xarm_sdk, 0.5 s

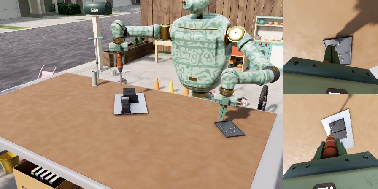R 484 -354 247, 0 1 -100, -51 86 0, 35. L 505 305 41, 19 -5 -98, -29 95 -10, 2. Base. Camera 1736 634 662, -77 -51 -37, -54 84 -3
right.set_servo_cartesian([483.9, -353.8, 247.1, 179.7, 0.5, -149.6])
right.set_gripper_position(271)
left.set_servo_cartesian([505.4, 305.2, 40.6, -174.0, 9.8, -162.1])
left.set_gripper_position(13)
base.move(0.0, 0.0, 0.0)

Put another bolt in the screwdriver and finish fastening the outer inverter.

right.set_servo_cartesian([484.7, -347.8, 248.9, 179.7, 0.5, -149.1])
right.set_gripper_position(0)
left.set_servo_cartesian([514.4, 243.8, 48.1, -184.7, 26.5, -205.4])
left.set_gripper_position(2)
